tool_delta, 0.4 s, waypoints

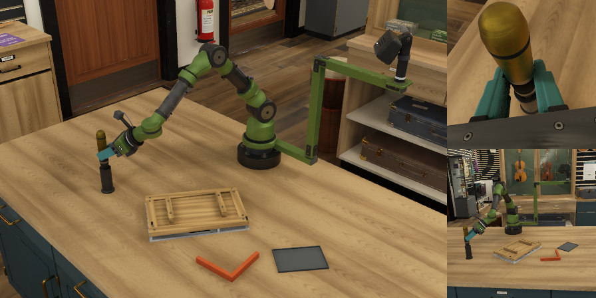R -398 900 1531, -80 56 23, 27 -1 96, 31. Camera 1051, 0 50 87, 100 0 0

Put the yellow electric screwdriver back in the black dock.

R494499504501500500490
